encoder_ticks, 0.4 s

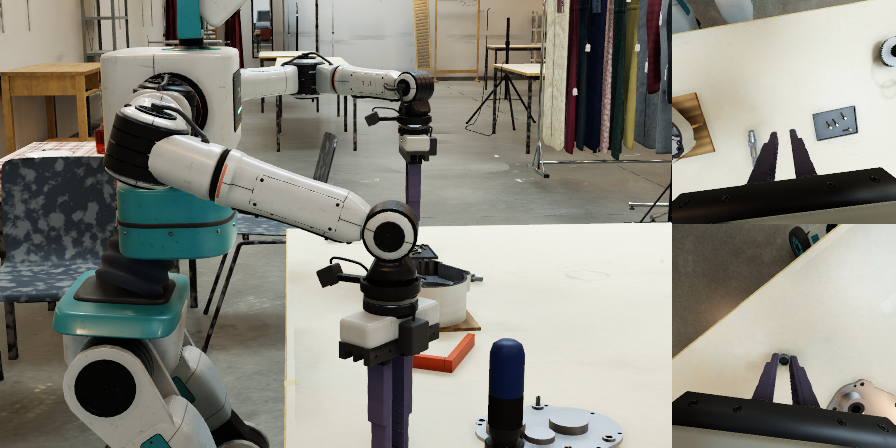R joints 84 90 -102 82 -87 72 -144, 350 -615 19, 0 0 -100, 70 71 0, 20. L joints 92 49 -93 98 -89 89 -132, 481 251 117, 0 0 -100, 0 100 0, 22. Torso joints 310. Base. Camera 242 -1693 519, 4 98 -21, 100 -4 -1
3004,3072,889,2977,1053,2872,410,20,3100,2606,990,3160,1041,3059,551,22,310,0,0,2048

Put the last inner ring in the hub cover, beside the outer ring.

3018,3080,909,2999,1042,2905,426,11,3100,2607,990,3161,1040,3059,552,22,310,0,0,2048
